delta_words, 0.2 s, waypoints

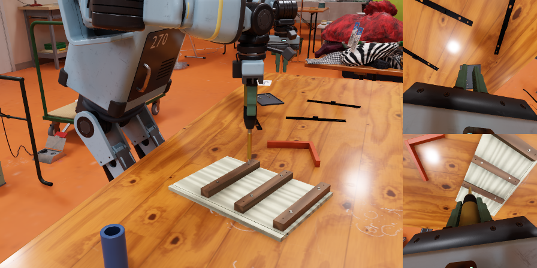R 115 292 900, 1 100 0, -7 0 -100, 32. L 289 312 1425, 0 100 0, -100 0 6, 14. Base. Camera 471, -1 37 93, 100 2 0

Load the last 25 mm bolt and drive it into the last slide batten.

R left 1 down 5 away 1 close 32 L right 0 B500500500
